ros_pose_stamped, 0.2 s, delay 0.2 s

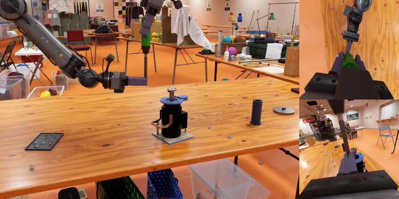R 251 -15 983, 52 85 -7, 86 -52 0, 2. L 253 -13 1171, -17 -31 -93, -88 48 0, 37. Base. Camera 1160 -602 1236, -79 53 -29, 56 83 -1
right_pose: {position: {x: 0.2505, y: -0.0145, z: 0.9828}, orientation: {x: -0.638, y: -0.359, z: -0.593, w: 0.336}}
right_gripper: {position: 0.0016}
left_pose: {position: {x: 0.2527, y: -0.0131, z: 1.1711}, orientation: {x: 0.502, y: -0.845, z: 0.092, w: 0.157}}
left_gripper: {position: 0.0367}
base: {forward: 0.0000, left: 0.0000, turn_left: 0.000}

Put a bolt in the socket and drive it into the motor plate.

right_pose: {position: {x: 0.2510, y: -0.0139, z: 0.9853}, orientation: {x: -0.634, y: -0.357, z: -0.597, w: 0.338}}
right_gripper: {position: 0.0001}
left_pose: {position: {x: 0.2525, y: -0.0132, z: 1.1732}, orientation: {x: 0.502, y: -0.845, z: 0.093, w: 0.157}}
left_gripper: {position: 0.0268}
base: {forward: 0.0001, left: -0.0002, turn_left: 0.000}
